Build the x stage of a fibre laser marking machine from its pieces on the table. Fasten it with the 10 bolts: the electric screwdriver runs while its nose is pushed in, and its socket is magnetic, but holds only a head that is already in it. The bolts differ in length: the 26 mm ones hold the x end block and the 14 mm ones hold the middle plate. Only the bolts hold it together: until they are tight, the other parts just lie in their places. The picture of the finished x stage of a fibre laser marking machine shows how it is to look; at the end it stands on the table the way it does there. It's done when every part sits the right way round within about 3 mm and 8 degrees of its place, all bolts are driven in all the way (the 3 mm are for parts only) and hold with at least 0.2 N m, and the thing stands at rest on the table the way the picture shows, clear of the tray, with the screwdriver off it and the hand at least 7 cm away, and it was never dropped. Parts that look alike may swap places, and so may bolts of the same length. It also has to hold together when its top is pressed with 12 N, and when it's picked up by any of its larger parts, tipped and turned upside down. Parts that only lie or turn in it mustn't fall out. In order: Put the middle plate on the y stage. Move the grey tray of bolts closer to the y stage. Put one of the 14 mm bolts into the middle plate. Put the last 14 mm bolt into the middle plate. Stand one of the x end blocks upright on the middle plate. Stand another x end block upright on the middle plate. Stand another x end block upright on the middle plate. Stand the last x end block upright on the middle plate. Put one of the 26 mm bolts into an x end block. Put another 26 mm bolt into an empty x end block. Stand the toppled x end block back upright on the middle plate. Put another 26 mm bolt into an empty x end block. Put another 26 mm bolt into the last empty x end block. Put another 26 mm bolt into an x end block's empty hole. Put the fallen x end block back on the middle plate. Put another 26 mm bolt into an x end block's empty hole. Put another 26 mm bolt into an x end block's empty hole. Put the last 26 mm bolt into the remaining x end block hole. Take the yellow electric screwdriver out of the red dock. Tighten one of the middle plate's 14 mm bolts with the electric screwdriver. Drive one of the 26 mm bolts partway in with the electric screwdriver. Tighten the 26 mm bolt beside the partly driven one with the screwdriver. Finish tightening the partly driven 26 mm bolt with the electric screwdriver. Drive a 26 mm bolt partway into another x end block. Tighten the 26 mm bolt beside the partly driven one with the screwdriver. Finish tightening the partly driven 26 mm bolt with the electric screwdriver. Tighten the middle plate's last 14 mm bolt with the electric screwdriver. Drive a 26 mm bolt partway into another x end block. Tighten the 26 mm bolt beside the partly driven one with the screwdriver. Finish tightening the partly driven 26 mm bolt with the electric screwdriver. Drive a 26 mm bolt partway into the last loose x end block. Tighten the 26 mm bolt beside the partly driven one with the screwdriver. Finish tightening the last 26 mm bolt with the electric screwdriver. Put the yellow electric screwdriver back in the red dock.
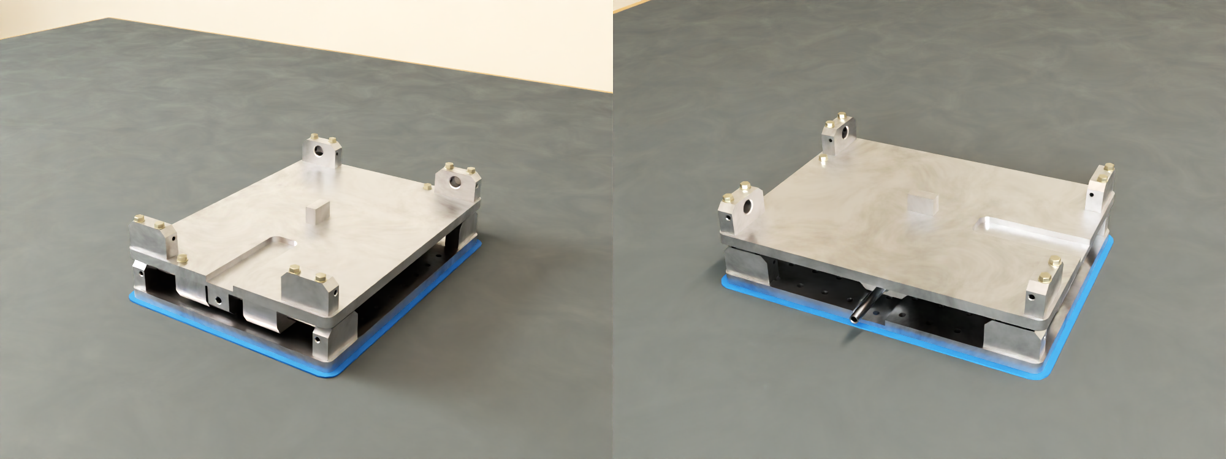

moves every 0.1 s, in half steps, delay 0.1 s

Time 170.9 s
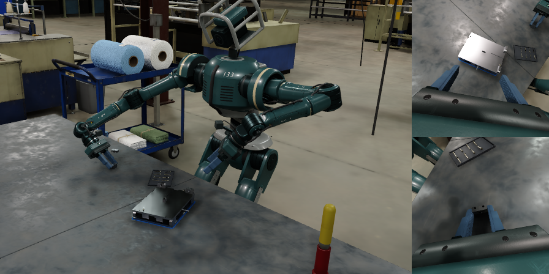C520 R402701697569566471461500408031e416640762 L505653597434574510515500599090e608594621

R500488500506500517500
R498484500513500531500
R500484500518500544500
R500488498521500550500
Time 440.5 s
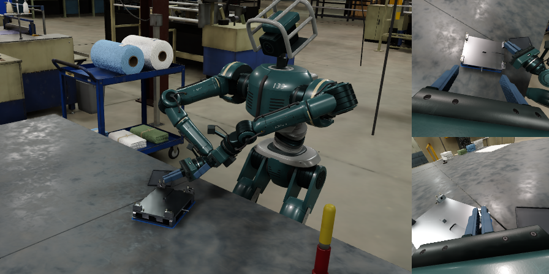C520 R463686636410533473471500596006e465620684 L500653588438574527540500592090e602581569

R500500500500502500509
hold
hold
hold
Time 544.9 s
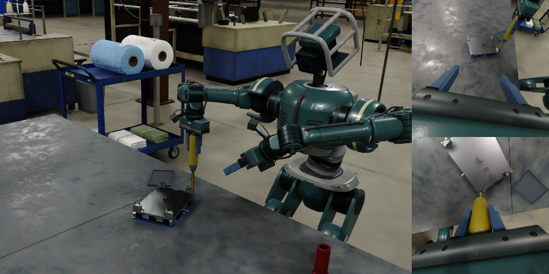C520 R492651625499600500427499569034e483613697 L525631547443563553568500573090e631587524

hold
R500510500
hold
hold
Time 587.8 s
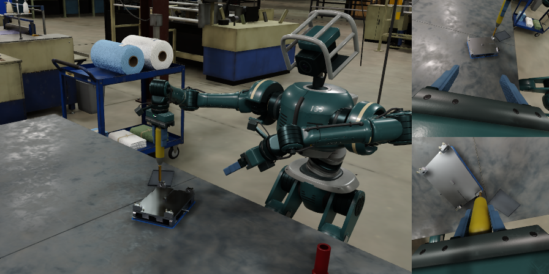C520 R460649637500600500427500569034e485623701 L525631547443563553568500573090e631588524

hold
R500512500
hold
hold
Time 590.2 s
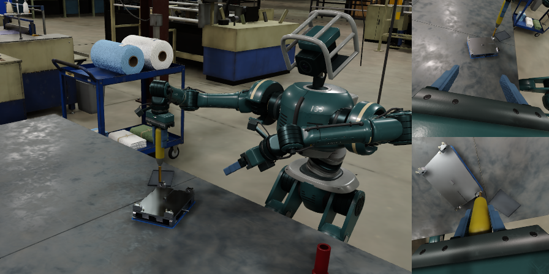C520 R460650637499600500427500569034e485623702 L525631547443563553568500573090e631588524

hold
hold
R500512500
hold
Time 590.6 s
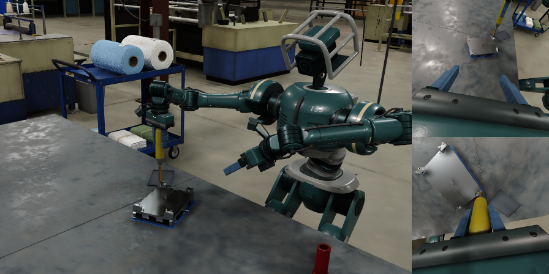C520 R460650637500600500427500569034e485623702 L525631547443563553568500573090e631588524

hold
hold
hold
hold
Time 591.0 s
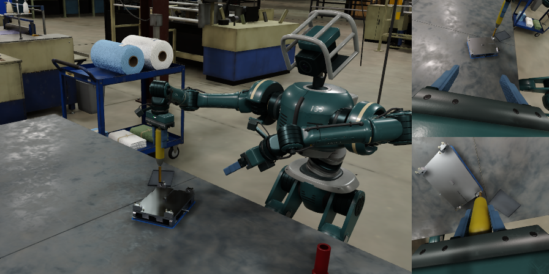C520 R460650637500600500427500569034e485623702 L525631547443563553568500573090e631588524

hold
R500512500
hold
hold
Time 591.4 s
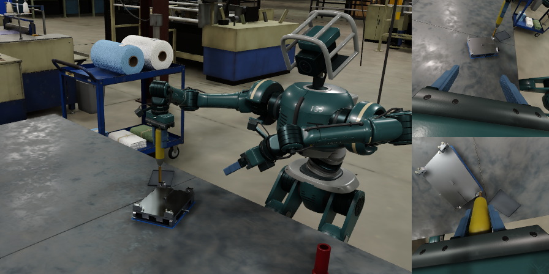C520 R460651637500600500427500569034e485623702 L525631547443563553568500573090e631588524

hold
hold
hold
R500512500
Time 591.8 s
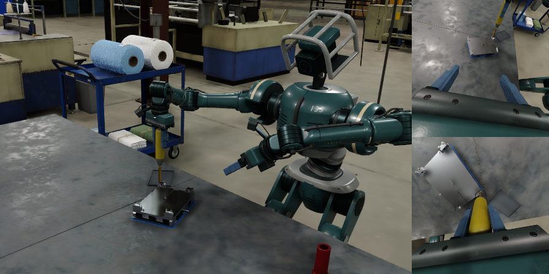C520 R460651637500600500427500569034e485623702 L525631547443563553568500573090e631588524

hold
hold
hold
hold
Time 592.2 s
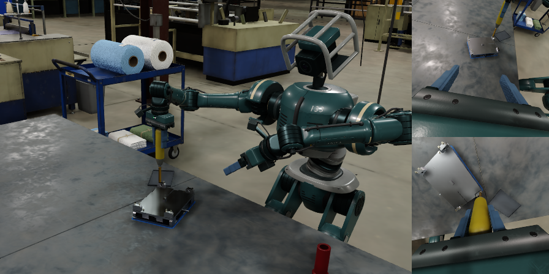C520 R460651637500600500427500569034e485623702 L525631547443563553568500573090e631588524

R500512500
hold
hold
hold
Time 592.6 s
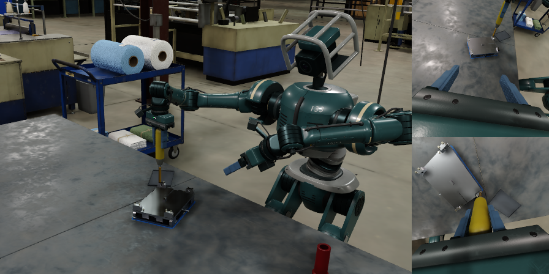C520 R460651637500600500427500569034e485623702 L525631547443563553568500573090e631588524

hold
R500512500
hold
hold
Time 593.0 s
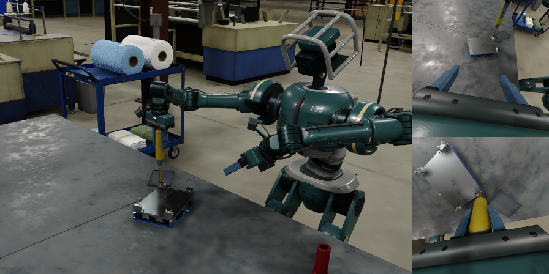C520 R460651637500600500427500569034e485623702 L525631547443563553568500573090e631588524

hold
hold
hold
Re503528494
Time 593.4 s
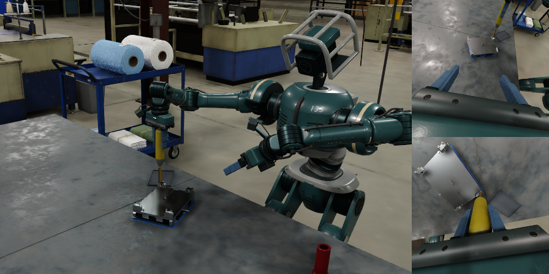C520 R460651637499600500427500569034e485623702 L525631547443563553568500573090e631588524

hold
R500508500
R500502500e500494504
R500492500
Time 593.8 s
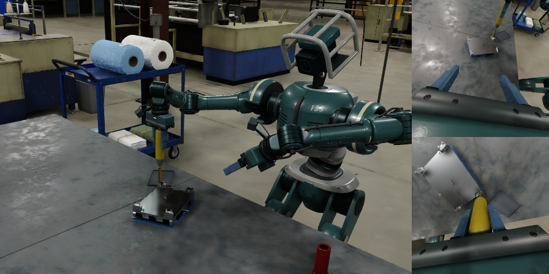C520 R460651637499600500427500569034e485626701 L525631547443563553568500573090e631588524

R500484500e498484502
R506476499
R512466497e498476500
R519476494
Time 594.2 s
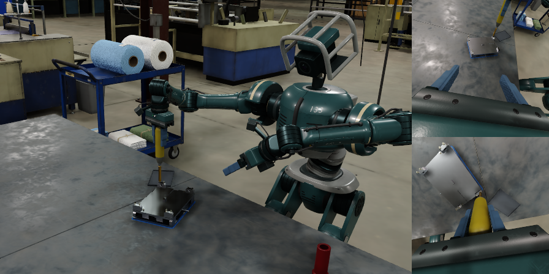C520 R460648637500600500427500569034e484623700 L525631547443563553568500573090e631589524

R519490494e500486504
R513498495
R504498496
R502500498
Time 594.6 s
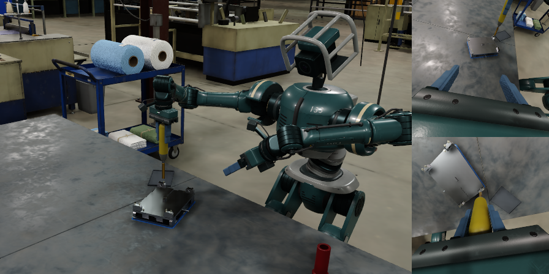C520 R463645636500600500427500569034e484620701 L525631547443563553568500573090e631589524

hold
hold
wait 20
R500500500
R500508498
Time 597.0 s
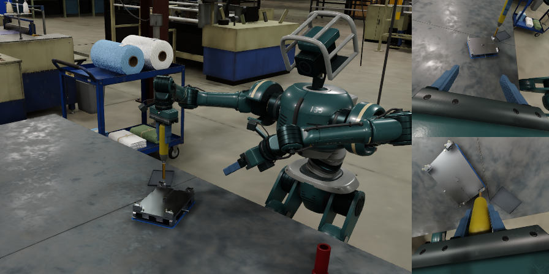C520 R463646636500600500427500569034e484620701 L525631547443563553568500573090e631589524

R502512498
R502510500
R500504500
hold
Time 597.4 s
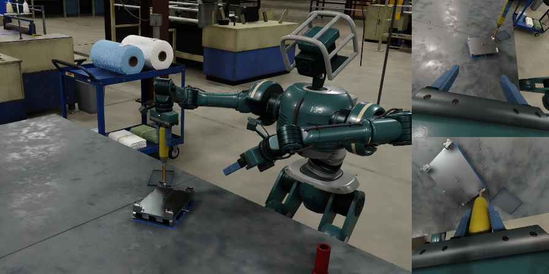C520 R464648636500600500427500569034e484621701 L525631547443563553568500573090e631589524

hold
R500500500
hold
hold
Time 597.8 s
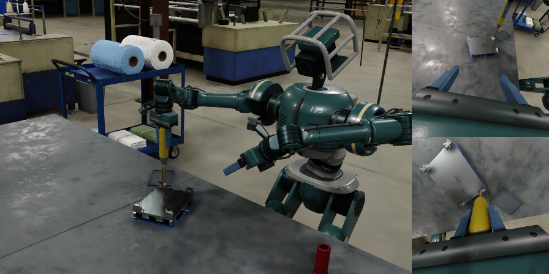C520 R463649636500600500427500569034e485621701 L525631547443563553568500573090e631589524

hold
hold
hold
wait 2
Re500512498
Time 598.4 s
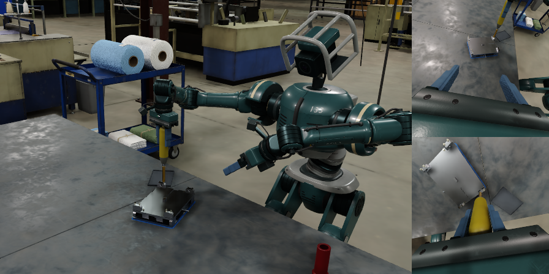C520 R463649636500600500427500569034e485621701 L525631547443563553568500573090e631589524

hold
hold
hold
hold
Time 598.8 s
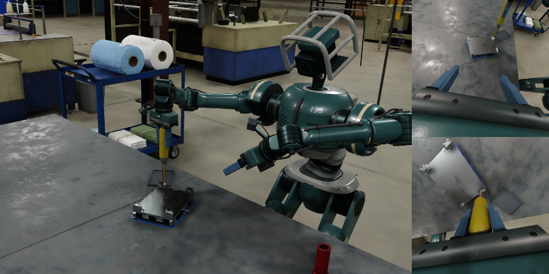C520 R463649636500600500427500569034e484622701 L525631547443563553568500573090e631589524

hold
hold
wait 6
R500504500
R500508500
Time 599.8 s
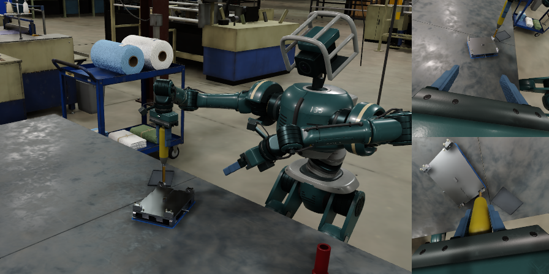C520 R463649636500600500427500569034e484622701 L525631547443563553568500573090e631589524

R500512502
R500510502
hold
R500510500
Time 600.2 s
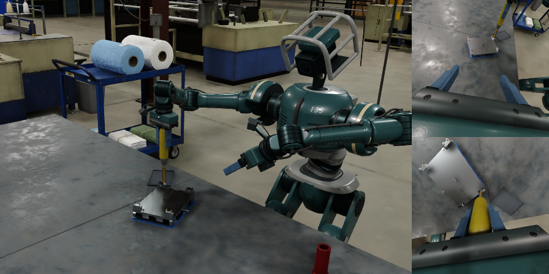C520 R463650636500600500427500569034e485623701 L525631547443563553568500573090e631589524

hold
hold
R500510500
hold
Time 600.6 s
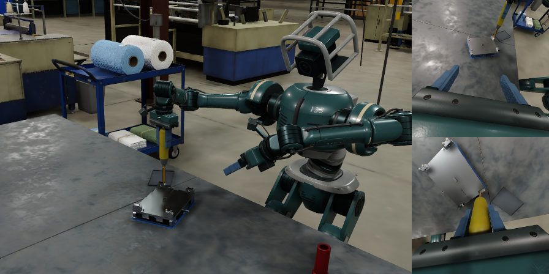C520 R464650636500600500427500569034e485623701 L525631547443563553568500573090e631589524

hold
R500510502
hold
R500510500
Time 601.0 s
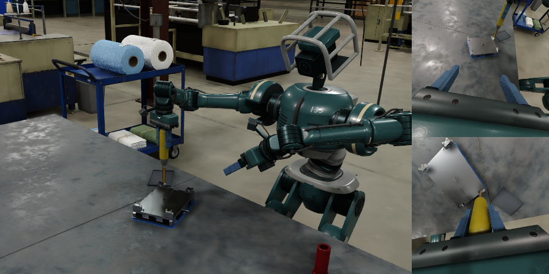C520 R464650636500600500427500569034e485623702 L525631547443563553568500573090e631589524

R498512500
hold
hold
hold
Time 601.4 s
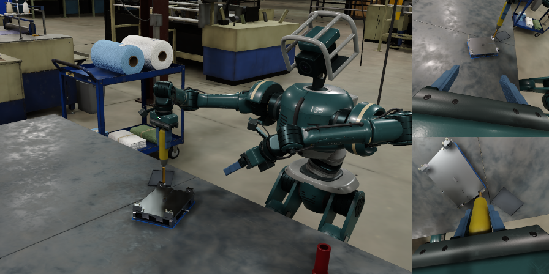C520 R463650636500600500427500569034e485623702 L525631547443563553568500573090e631589524

hold
hold
R500512500
hold
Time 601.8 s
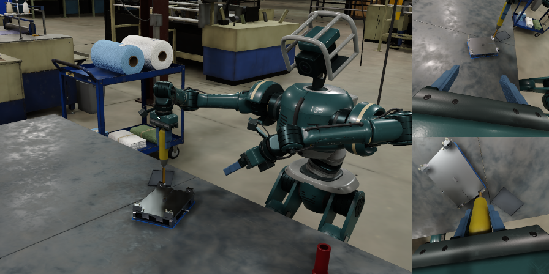C520 R463651636500600500427500569034e485623702 L525631547443563553568500573090e631589524

hold
hold
hold
hold
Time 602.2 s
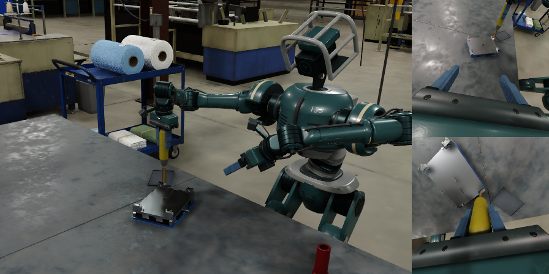C520 R464651636500600500427500569034e485623702 L525631547443563553568500573090e631589524

hold
R500512502
hold
hold
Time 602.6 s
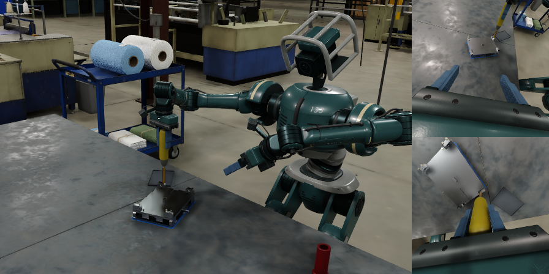C520 R464651636500600500427500569034e485623702 L525631547443563553568500573090e631589524

hold
hold
R500512500
hold
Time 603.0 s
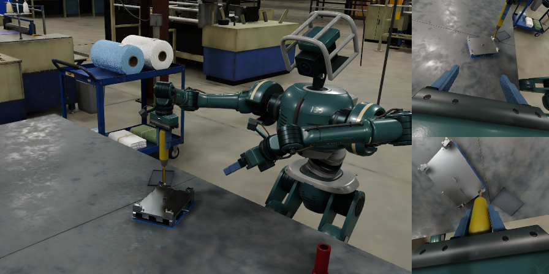C520 R464651636500600500427500569034e485623702 L525631547443563553568500573090e631589524

hold
hold
hold
hold
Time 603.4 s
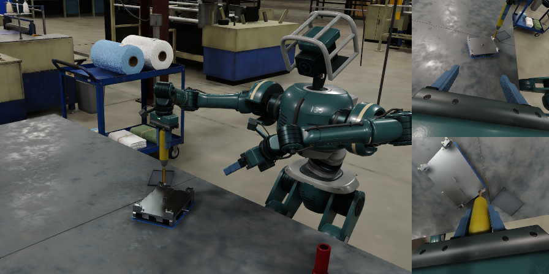C520 R464651636500600500427500569034e485623702 L525631547443563553568500573090e631589524

hold
hold
R500512500500502500500
hold
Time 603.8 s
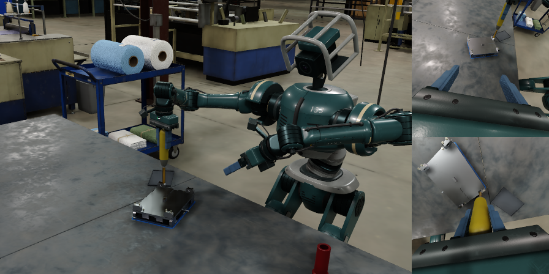C520 R464651636500600500427500569034e485623702 L525631547443563553568500573090e631589524

hold
hold
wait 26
R498510500
R498506500
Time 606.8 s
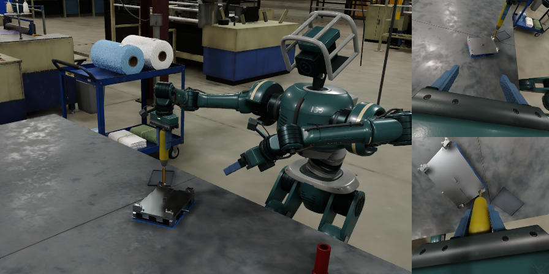C520 R464651636499600500428500569034e485623702 L525631547443563553568500573090e631589524

R500502500
R500492500e500488502
R500482496
R496474483e494480483
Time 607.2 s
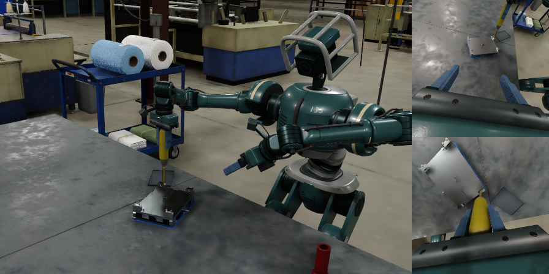C520 R464650636500600500428500569034e485622702 L525631547443563553568500573090e631589524

R491466467e489474469
R485470448e485470450
R481476434e484468438
R477482425e487464432 Le500508502
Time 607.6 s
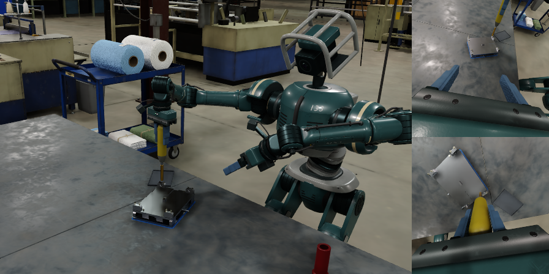C520 R462645629500600500428500569034e483617695 L525631547443563553568500573090e631588524

R478488423e493462431
R478492423e497464429
R478494423
R479500426
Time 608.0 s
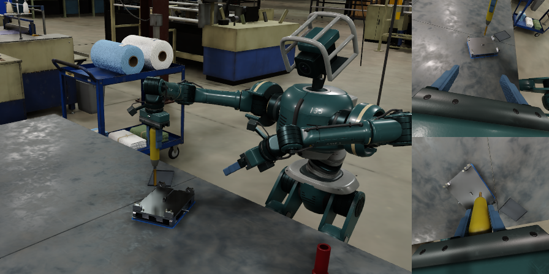C520 R457642613500600500428500569034e481609679 L525631547443563553568500573090e631589525

R480506424
R481512426
R483518434
R487524452
